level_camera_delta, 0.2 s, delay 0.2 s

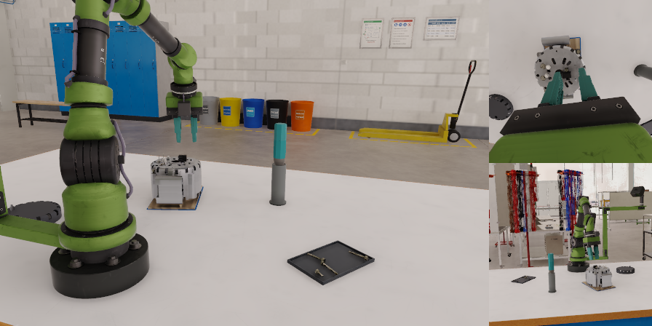R -160 204 1032, -1 97 23, 99 -1 10, 32. Camera 383, 0 26 97, 100 -1 0

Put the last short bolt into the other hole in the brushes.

R528502480507466500500
